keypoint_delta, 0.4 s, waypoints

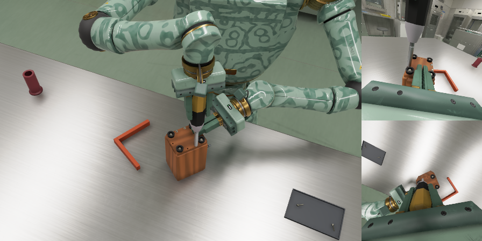R 43 648 551, 3 99 -14, -97 0 -25, 33. L 47 776 593, -87 21 -45, -46 1 89, 3. Base. Camera 933, 0 78 63, 100 0 0

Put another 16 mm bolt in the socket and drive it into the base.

R499498498469500493533500509 L500510499500511504504512496 B500500500
